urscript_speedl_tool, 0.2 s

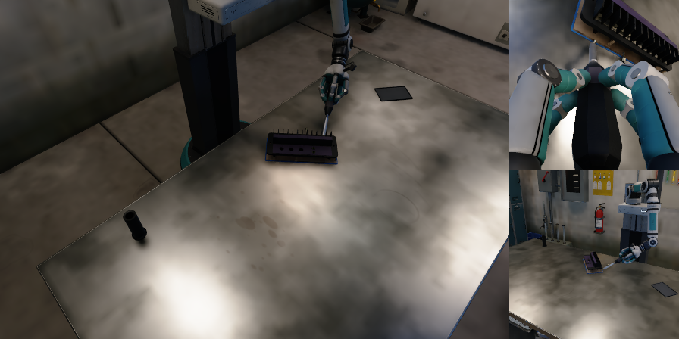R 305 877 1118, -23 53 -81, -88 25 41, 26, tips 0 -20 145, 20 -6 145, 12 18 146, -13 18 146, -21 -6 145. Base. Camera 973, -1 76 65, 100 1 0

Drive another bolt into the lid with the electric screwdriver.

speedl(in_tool([0.011, -0.002, -0.009, 0.00, -0.03, 0.01]), a=5)
rq_move(237)
set_thumb([0.000, 0.000, 0.000])
set_index([0.000, 0.000, 0.000])
set_middle([0.000, 0.000, 0.000])
set_ring([0.000, 0.000, 0.000])
set_little([0.000, 0.000, 0.000])
set_base([0.000, 0.000, 0.00])
